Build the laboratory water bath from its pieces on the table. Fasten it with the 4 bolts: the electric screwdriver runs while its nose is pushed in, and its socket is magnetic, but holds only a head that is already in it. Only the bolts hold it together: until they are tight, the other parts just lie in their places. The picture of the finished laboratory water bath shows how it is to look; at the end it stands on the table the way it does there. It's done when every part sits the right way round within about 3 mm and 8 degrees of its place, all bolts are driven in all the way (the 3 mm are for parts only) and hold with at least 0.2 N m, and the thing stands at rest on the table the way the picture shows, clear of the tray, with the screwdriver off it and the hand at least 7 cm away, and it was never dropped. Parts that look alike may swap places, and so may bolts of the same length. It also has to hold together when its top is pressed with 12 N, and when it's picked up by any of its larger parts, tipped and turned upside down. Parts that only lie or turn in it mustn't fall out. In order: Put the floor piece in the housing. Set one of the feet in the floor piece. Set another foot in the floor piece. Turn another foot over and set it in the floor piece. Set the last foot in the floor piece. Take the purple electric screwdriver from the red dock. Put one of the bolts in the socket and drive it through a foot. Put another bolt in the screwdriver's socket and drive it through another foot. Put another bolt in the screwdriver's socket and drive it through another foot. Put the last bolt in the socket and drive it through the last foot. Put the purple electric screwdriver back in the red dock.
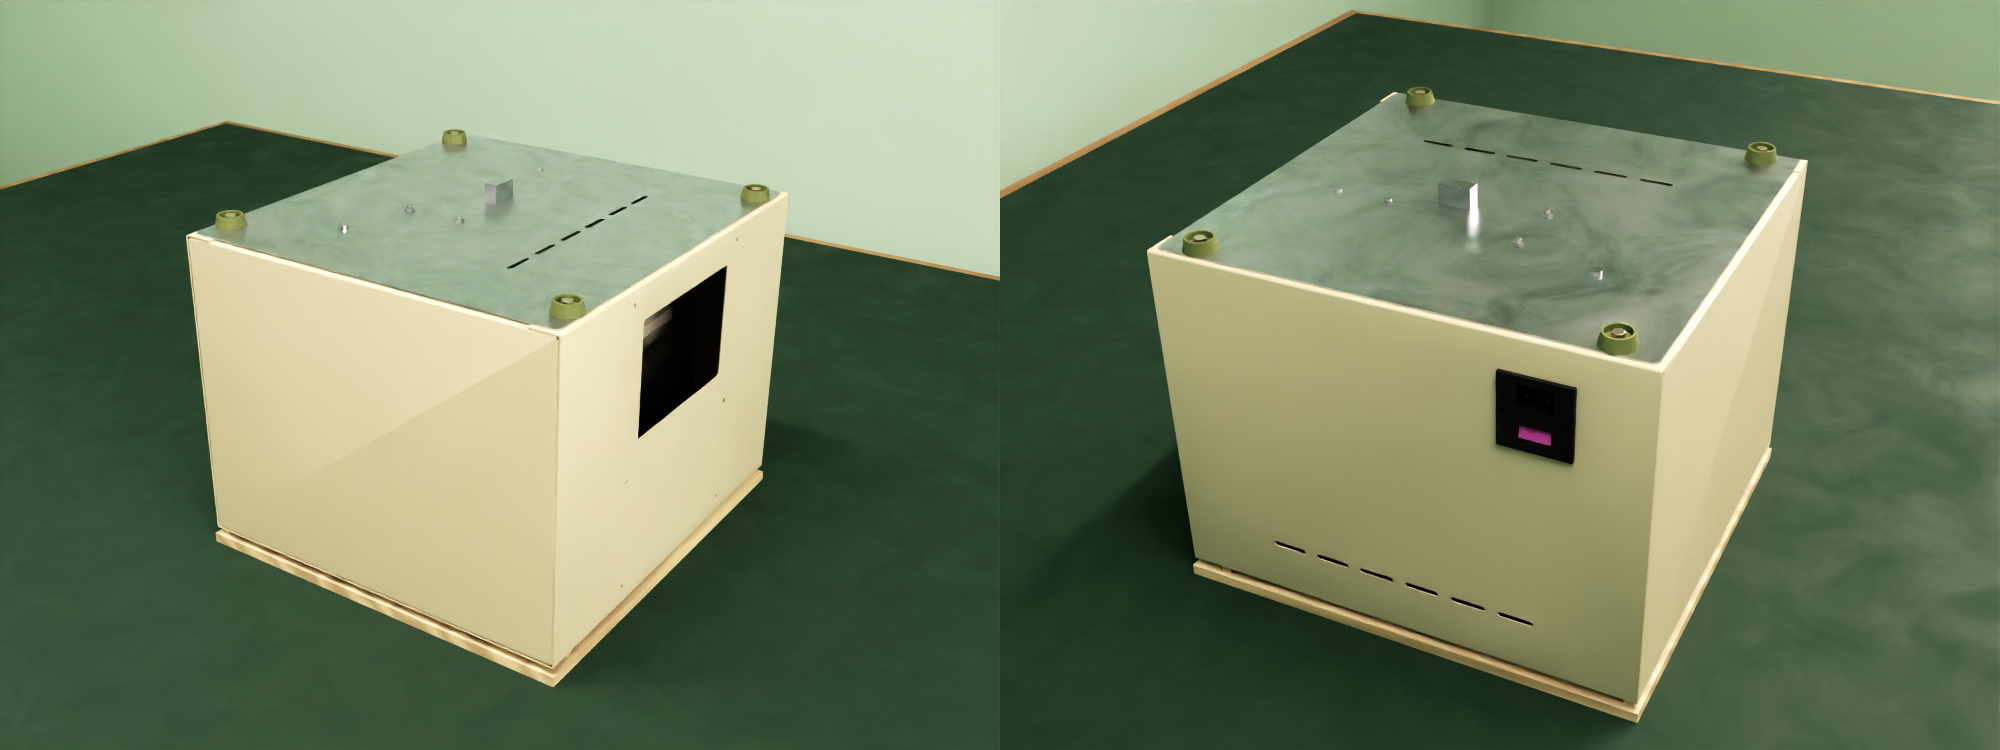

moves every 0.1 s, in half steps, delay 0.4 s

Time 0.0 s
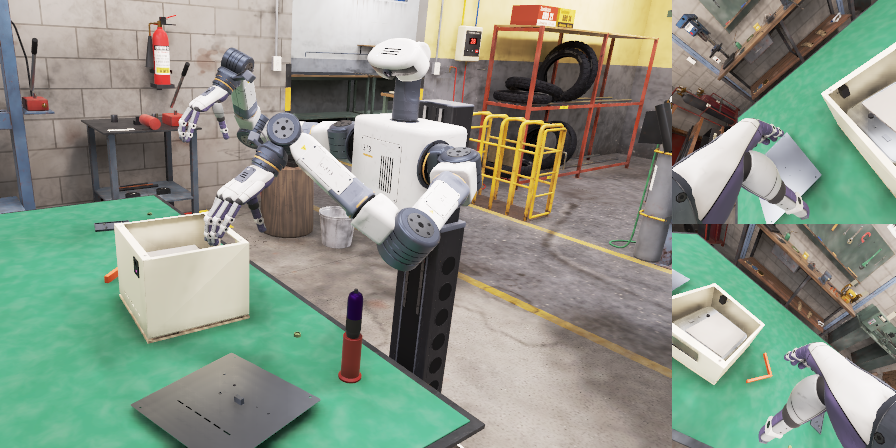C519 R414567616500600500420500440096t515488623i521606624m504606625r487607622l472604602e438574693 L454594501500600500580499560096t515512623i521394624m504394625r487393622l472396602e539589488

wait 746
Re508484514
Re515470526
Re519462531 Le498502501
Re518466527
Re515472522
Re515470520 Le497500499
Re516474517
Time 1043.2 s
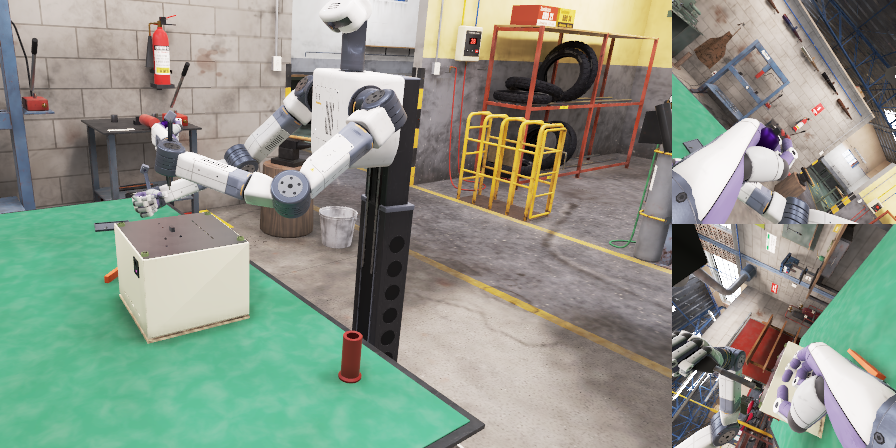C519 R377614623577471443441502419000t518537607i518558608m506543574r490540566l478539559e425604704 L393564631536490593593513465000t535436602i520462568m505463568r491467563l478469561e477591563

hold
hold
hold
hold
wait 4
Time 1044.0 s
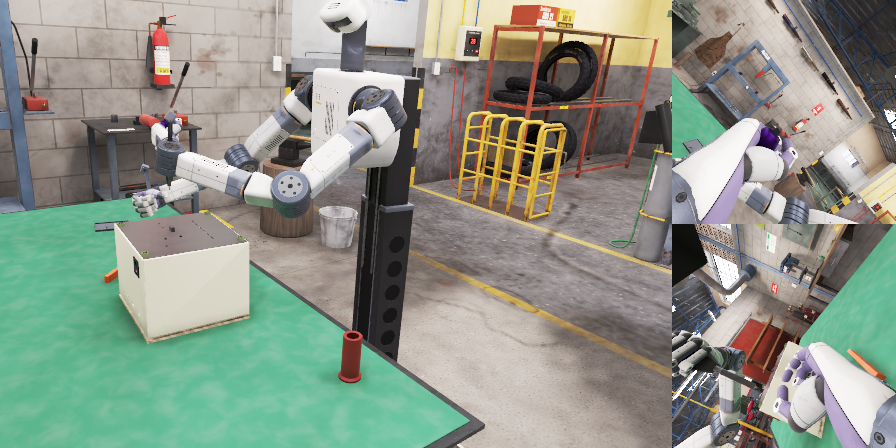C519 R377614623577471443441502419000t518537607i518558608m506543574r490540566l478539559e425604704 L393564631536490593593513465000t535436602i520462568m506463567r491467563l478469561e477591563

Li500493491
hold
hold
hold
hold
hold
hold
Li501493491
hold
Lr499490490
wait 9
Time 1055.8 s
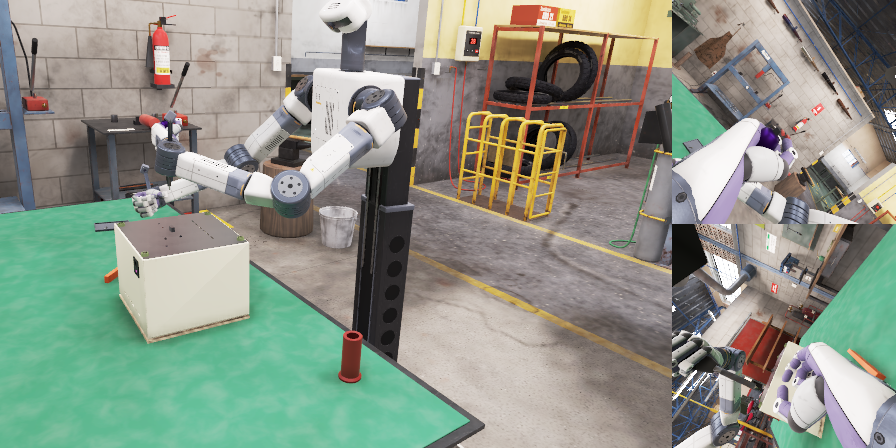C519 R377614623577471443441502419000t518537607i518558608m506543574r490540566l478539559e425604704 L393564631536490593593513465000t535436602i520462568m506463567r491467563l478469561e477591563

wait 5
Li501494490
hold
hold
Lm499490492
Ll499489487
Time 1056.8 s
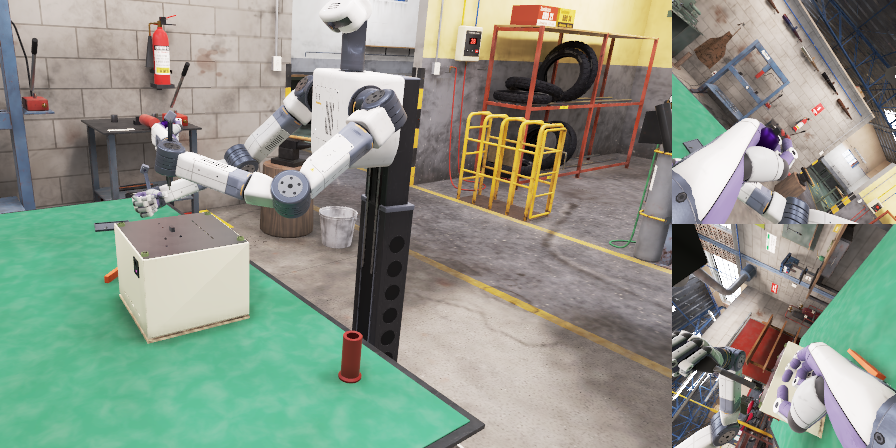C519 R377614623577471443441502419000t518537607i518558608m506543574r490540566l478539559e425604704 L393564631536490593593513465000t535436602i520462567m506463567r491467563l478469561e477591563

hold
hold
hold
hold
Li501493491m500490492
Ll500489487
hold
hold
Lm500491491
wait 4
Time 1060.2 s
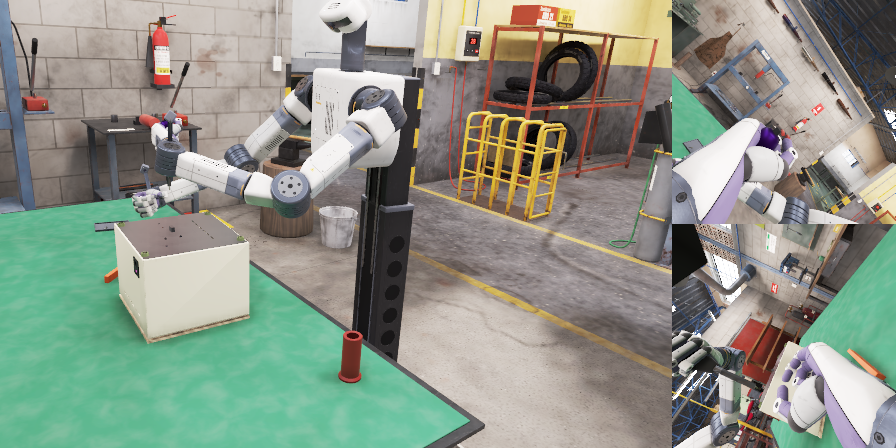C519 R377614623577471443441502419000t518537607i518558608m506543574r490540566l478539559e425604704 L393564631536490593593513465000t535436602i520462568m505463567r491467563l478469561e477591563

L560490415501476502500
L564488415500476500500
L564488413498476501500
L565490410498476501500e606498443
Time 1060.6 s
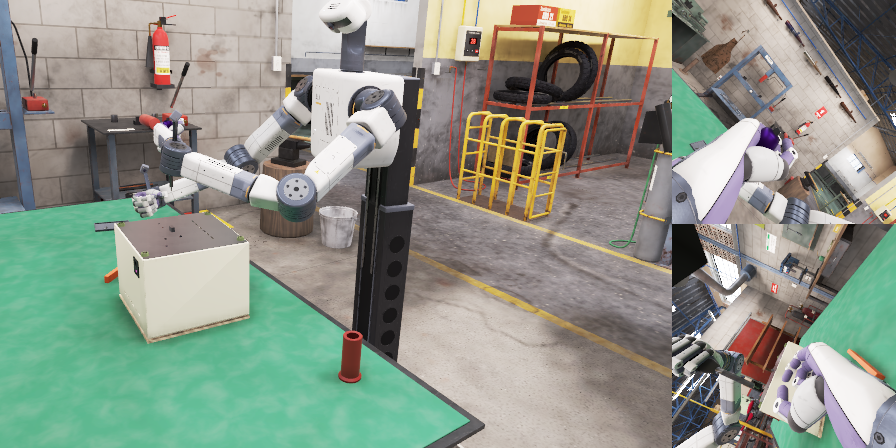C519 R377615623577471443441502419000t518537607i518558608m506543574r490540566l478539559e425604704 L398563624529491595595513473000t535436602i520462567m505463567r491467563l478469561e487593554

L566490408498474501500
L567490412500474500500r498490490
L564488415500476500500
L561488416501476502500i501493491e601480473
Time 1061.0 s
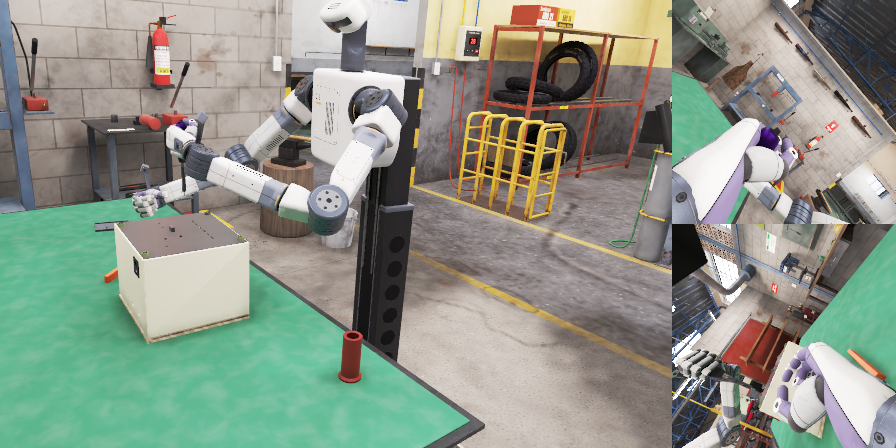C519 R377614623577471443441502420000t518537607i518558608m506543574r490540566l478539559e425604704 L409561607512491599599513489000t535436602i520462567m505463567r491467563l478469561e508594542

L557488414499476503500e596482482
L557488414498476501500e593490494
L558486411500476500500
L560486410500476500500e587498512
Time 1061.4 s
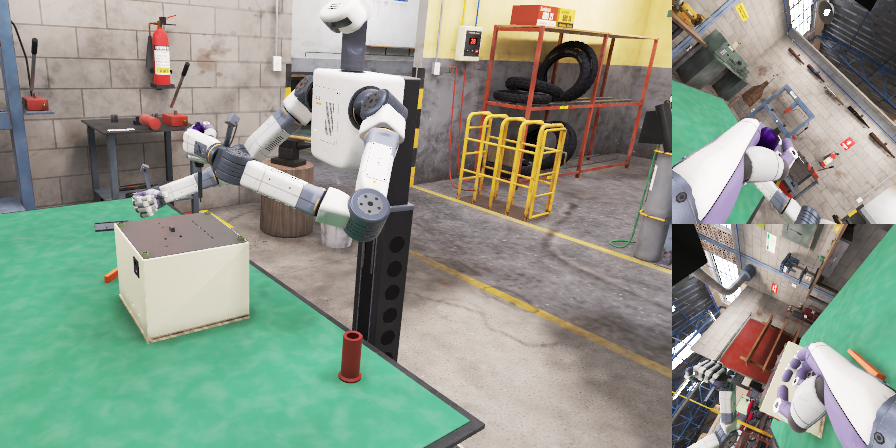C519 R378614623577471443441502419000t518537607i518558608m506543574r490540566l478539559e425604704 L422559589494491599599513507000t535436602i520462567m505463567r490467563l478469560e529592534

L557494414500476500500
L554504421500476500500e571516529
L542522439498478501500r499489491
L532542457500480500500
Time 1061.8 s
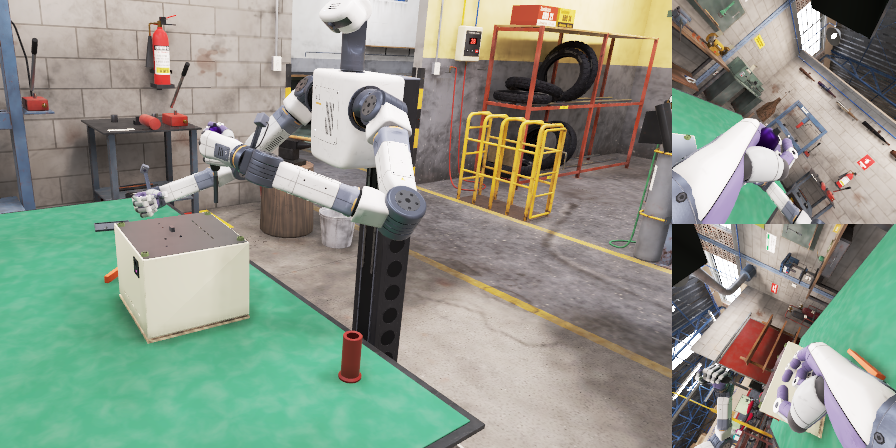C519 R377614623577471443441502420000t518537607i518558608m506543574r490540566l478539559e425604704 L433556572477491597596514524000t535436602i520462567m505463567r490467563l478469560e548589534

L518552475500484500500
L509550490500490500500
L502532499
hold
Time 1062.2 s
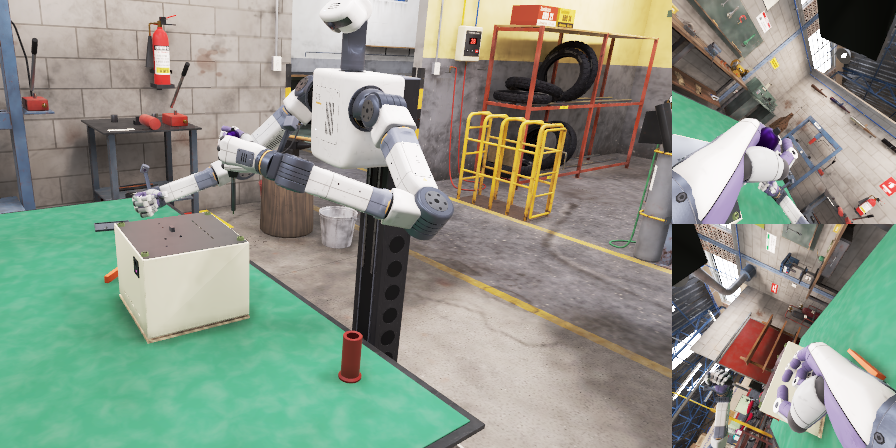C519 R378614623577471443441502420000t518537607i518558608m506543574r490540566l478539559e425604704 L441557558463492592591514538000t535436602i520462567m505463567r490467563l478469560e558591538

hold
Li500493491
Ll499489488
hold
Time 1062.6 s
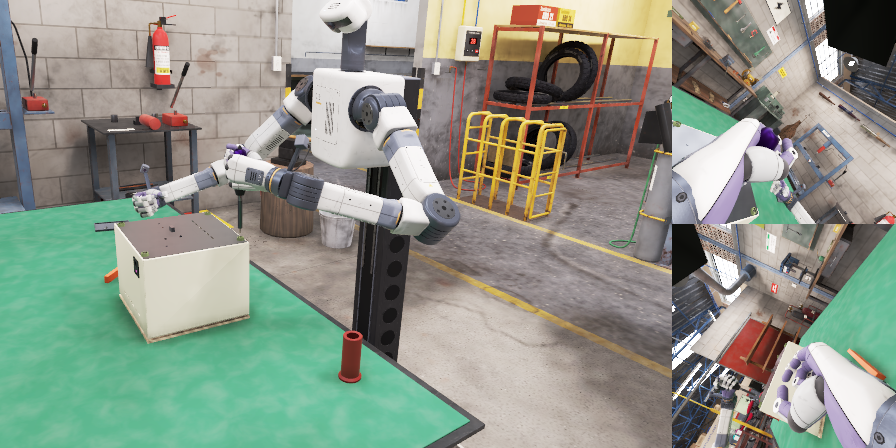C519 R377614623577471443441502420000t518537607i518558608m506543574r490540566l478539559e425604704 L444566555456491589588514545000t535436602i520462567m505463567r491467563l478469560e563597544

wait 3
Lm500490492
hold
hold
Ll499490487
Li501494491
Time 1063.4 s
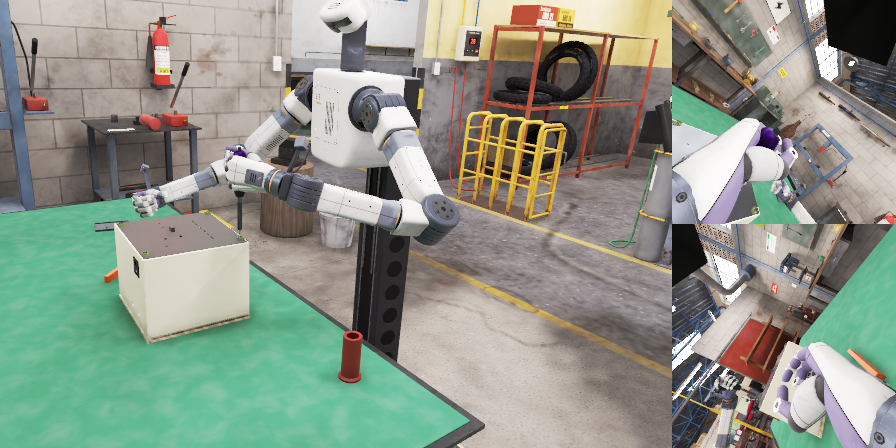C519 R377614623577471443441502419000t518537607i518558608m506543574r490540566l478539559e425604704 L444567555456491589588514545000t535436602i520462567m505463567r491467563l478469561e563597544

Lm500491492
hold
hold
hold
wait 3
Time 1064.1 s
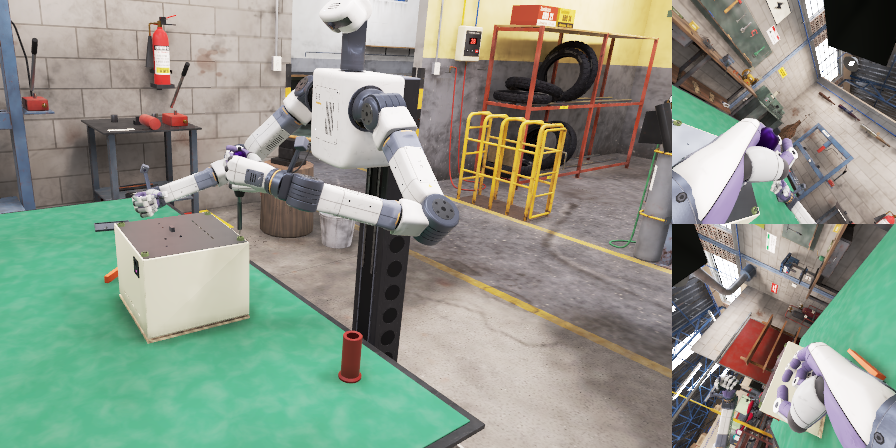C519 R377614623577471443441502419000t518537607i518558608m506543574r490540566l478539559e425604704 L444567555456491589588514545000t535436602i520462567m506463567r491467563l478469561e563597544

Lm500491491
hold
hold
Lr499490490
hold
hold
hold
Ll500490487
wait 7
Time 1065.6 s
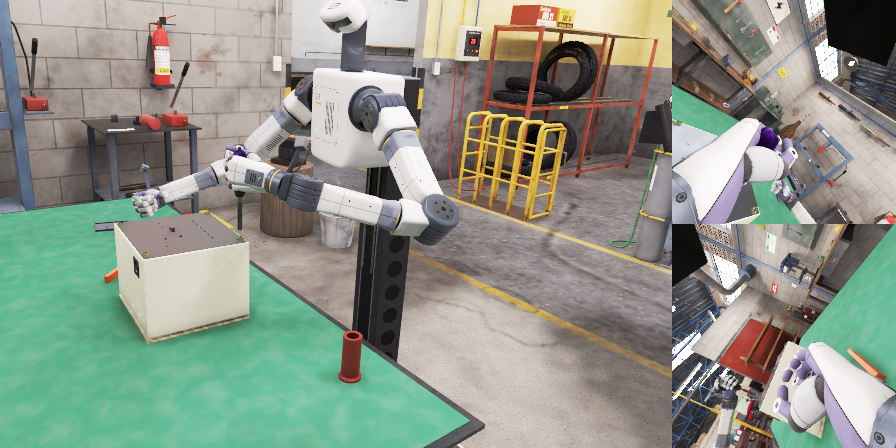C519 R377614623577471443441502419000t518537607i518558608m506543574r490540566l478539559e425604704 L444567555456491589588514545000t535436602i520462567m506463567r491467563l478469560e563597544

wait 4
Lm499491492
Lr499489491
hold
hold
Ll499490486
hold
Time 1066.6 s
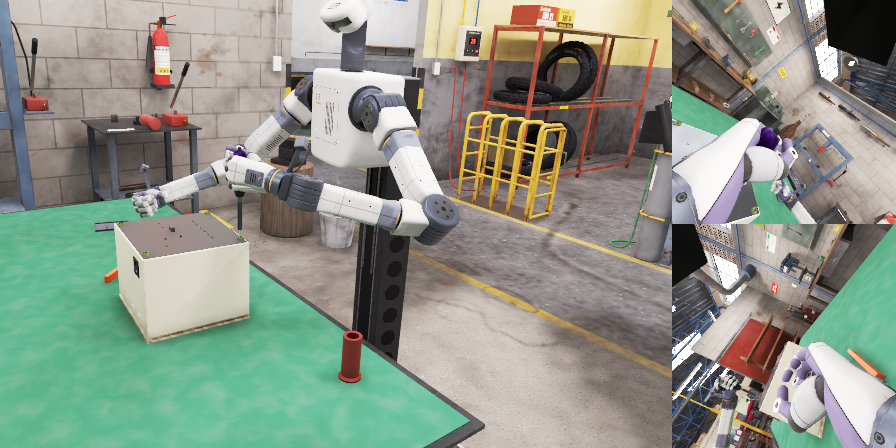C519 R377614623577471443441502419000t518537607i518558608m506543574r490540566l478539559e425604704 L444567555456491589588514545000t535436602i520462567m505463567r491467563l478469560e563597544

hold
Lm500491492l499490487
Lr498490491
hold
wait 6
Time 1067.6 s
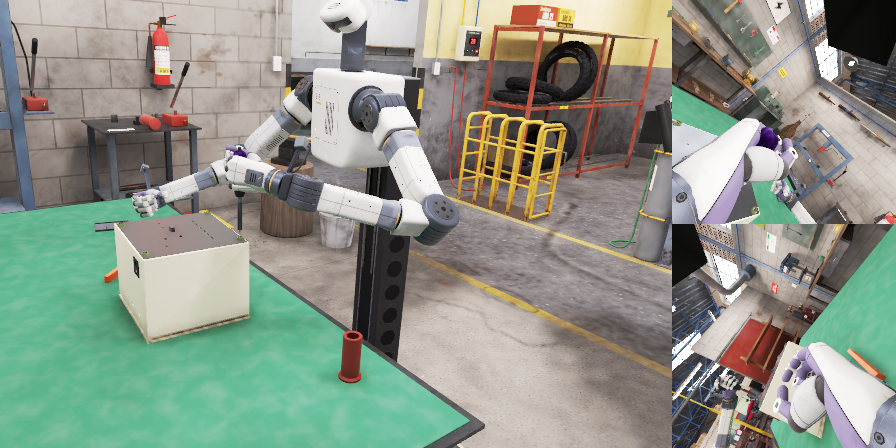C519 R377614623577471443441502419000t518537607i518558608m506543574r490540566l478539559e425604704 L444567555456491589588514545000t535436602i520462567m505463567r490467563l478469560e563597544

hold
hold
hold
Ll500489487
Lm500491492r499489491
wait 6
L500500500
L501504502
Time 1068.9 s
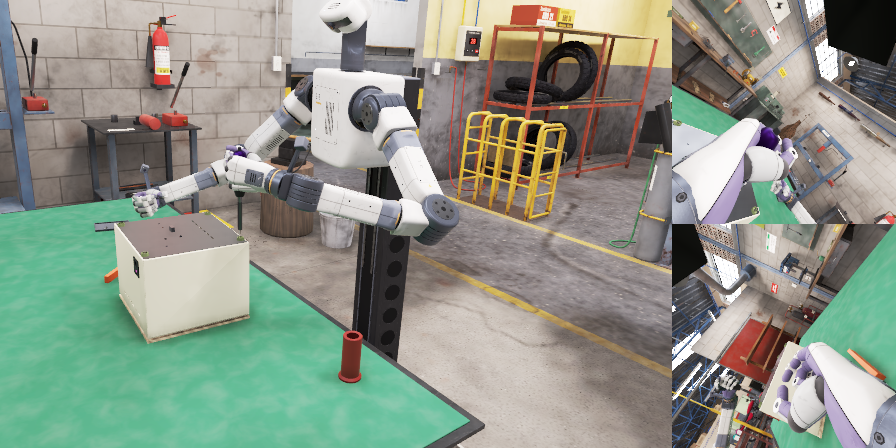C519 R377614623577471443441502419000t518537607i518558608m506543574r490540566l478539559e425604704 L444567555456491589588514545000t535436602i520462567m505463567r491467563l478469560e563597544

L502506504
L503508503
L503508503
L503508501l499490487
L502506499r499490490
hold
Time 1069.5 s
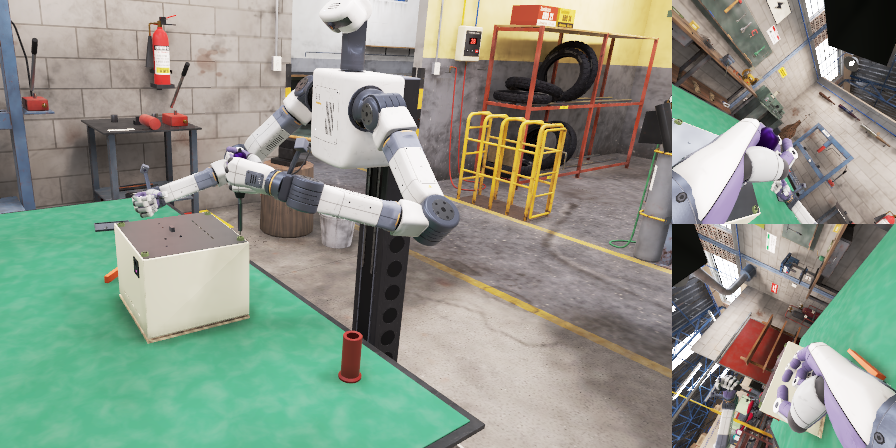C519 R377614623577471443441502419000t518537607i518558608m506543574r490540566l478539559e425604704 L444567555456491589588514545000t535436602i520462567m505463567r491467563l478469560e563597545

hold
hold
hold
hold
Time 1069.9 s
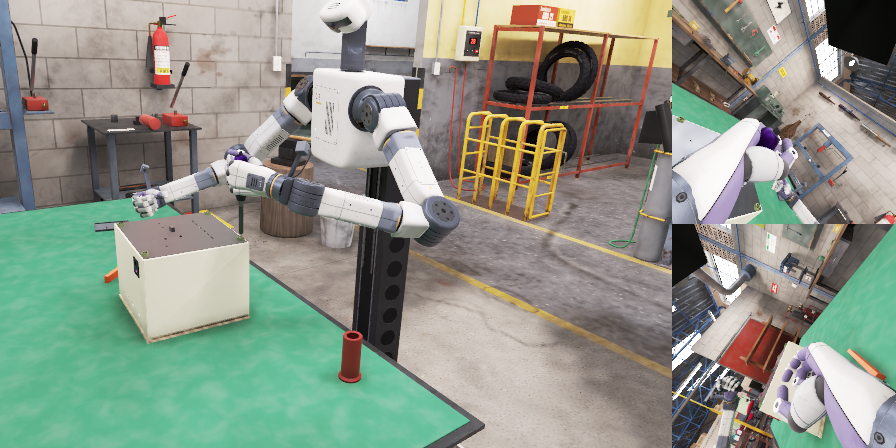C519 R377614623577471443441502419000t518537607i518558608m506543574r490540566l478539559e425604704 L444569555456491589588514545000t535436602i520462567m505463567r491467563l478469560e563598546

hold
hold
hold
Lr499489491
hold
hold
Li501494490
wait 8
Li500493491l499489488
hold
hold
Lr498490491
Lm500491491
hold
hold
hold
hold
hold
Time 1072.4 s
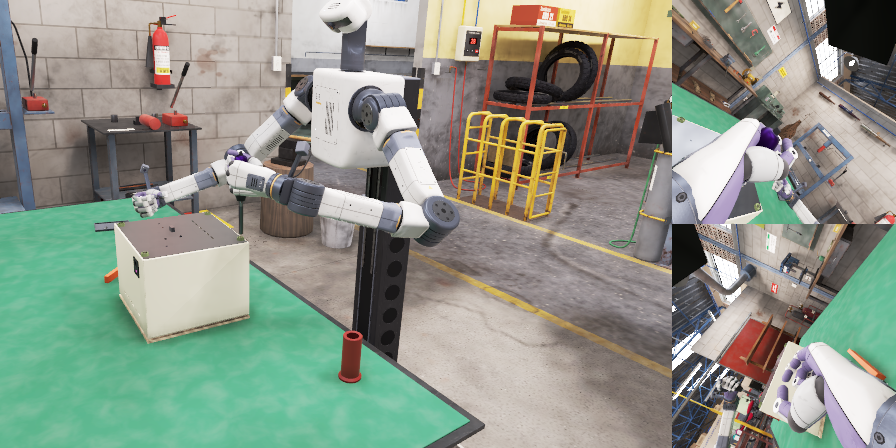C519 R377614623577471443441502419000t518537607i518558608m506543574r490540566l478539559e425604704 L444569555456491589588514545000t535436602i520462567m506463567r490467563l478469561e563598546

hold
L499500503i501494491l499490487
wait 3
L500498500
Lr499489491
hold
Lm500491492
Ll500490487
hold
hold
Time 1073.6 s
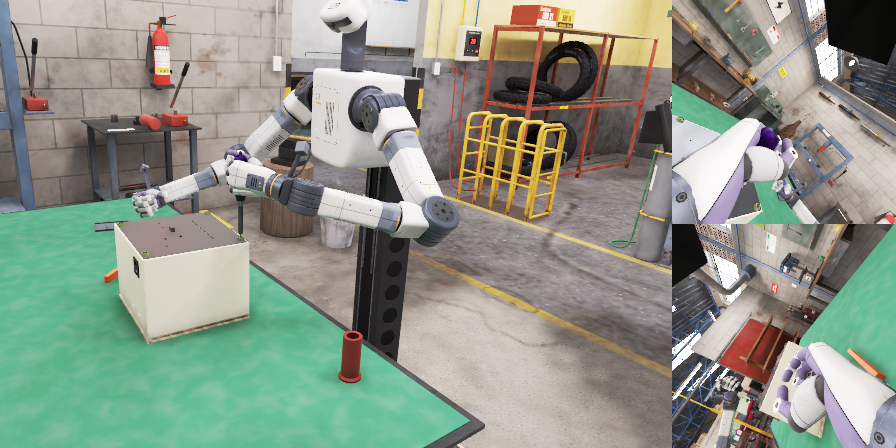C519 R377614623577471443441502419000t518537607i518558608m506543574r490540566l478539559e425604704 L444569556456491589588514545000t535436602i520462567m506463567r491467563l478469560e563598546

hold
hold
hold
Lr499490490
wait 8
Ll499490487
hold
hold
Lr499489491
hold
hold
hold
hold
L500500500
Lm499491492
hold
hold
hold
hold
hold
hold
Lm500491492
Li501493491r498490491
hold
hold
hold
Ll500490486
hold
hold
hold
hold
hold
hold
Li500493491r499489491
hold
Ll499490487
hold
Lm500491492
hold
hold
hold
hold
hold
hold
L500500500i501493491l500489487
L500502500
L501502502
L501502502
hold
hold
Lr499490490
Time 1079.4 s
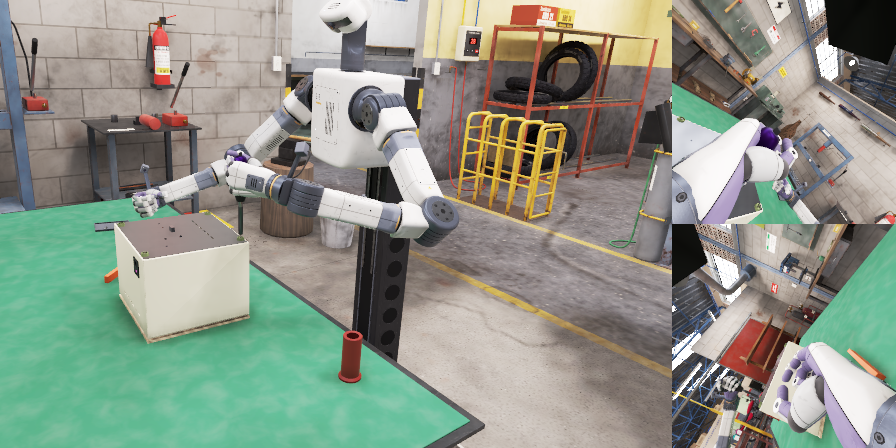C519 R377614623577471443441502419000t518537607i518558608m506543574r490540566l478539559e425604704 L444570556456491589588514545000t535436602i520462567m505463567r491467563l478469560e563598546

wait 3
Lm500491491
hold
hold
Ll499490488
Lr499489491
hold
hold
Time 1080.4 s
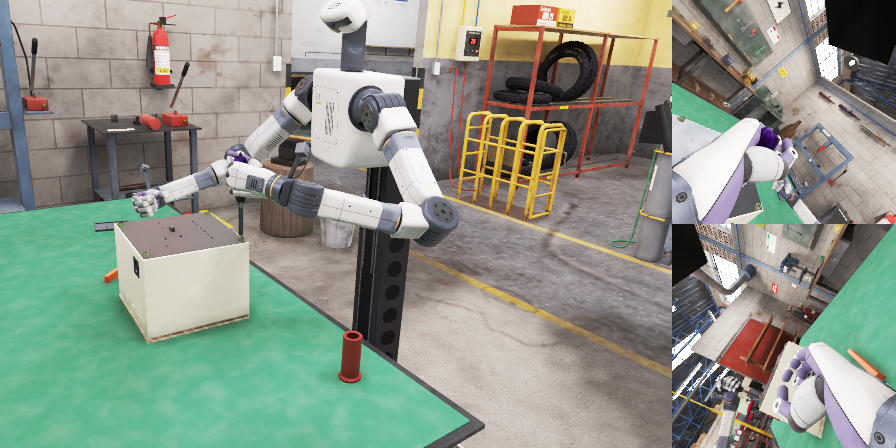C519 R377614623577471443441502419000t518537607i518558608m506543574r490540566l478539559e425604704 L444570556456491589588514545000t535436602i520462567m506463567r491467563l478469560e563598546

Lm500491492
hold
hold
Li501494491
hold
hold
hold
hold
Lr498490491
hold
hold
hold
hold
Ll499490487
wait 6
L500500500m499491492
L500502500
L500504500r499489491
L500506500
Li500493491
hold
hold
hold
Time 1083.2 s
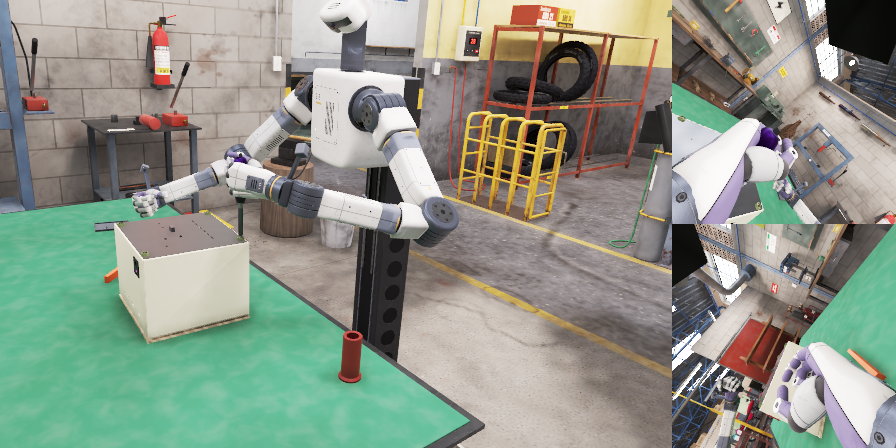C519 R377614623577471443441502419000t518537607i518558608m506543574r490540566l478539559e425604704 L444571556456491589588514545000t535436602i520462567m505463567r491467563l478469560e563599546

hold
hold
hold
Lm500491492
hold
hold
hold
hold
hold
Li501494491
hold
Lm500491492
Ll500489487
hold
Lr499490490
hold
hold
hold
Ll499490487
hold
hold
hold
hold
hold
hold
hold
Lr499489491
hold
hold
hold
hold
hold
hold
hold
hold
hold
hold
Lr498490491
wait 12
Lr499489491
hold
hold
hold
hold
Lm500491491
hold
hold
hold
hold
hold
hold
hold
Lm500491492r499490490
hold
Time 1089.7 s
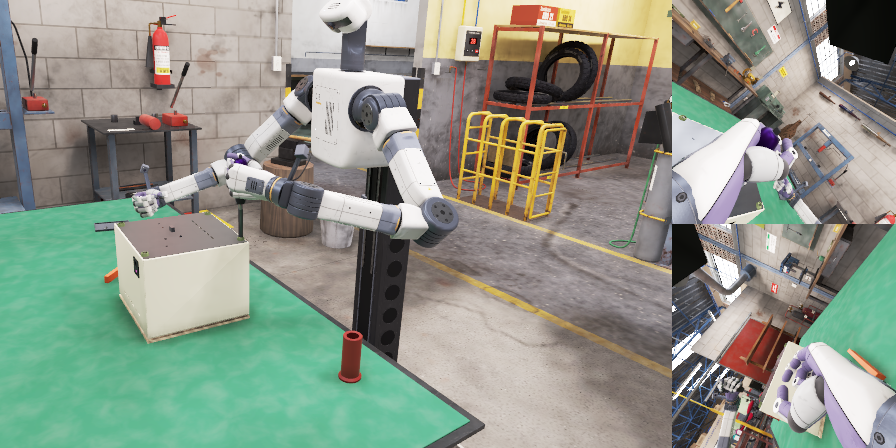C519 R377614623577471443441502419000t518537607i518558608m506543574r490540566l478539559e425604704 L444571556456491589588514545000t535436602i520462567m505463567r491467563l478469560e563599547

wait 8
Lr499489491
hold
hold
hold
hold
hold
hold
Lm499491492
Li500494491
hold
hold
Lr498490491
hold
hold
hold
hold
L500500500
L500502500m500491492
L500504500
L500506500
L499510498
L499512498
L498512496
Li501494491r499489491
L498510496
hold
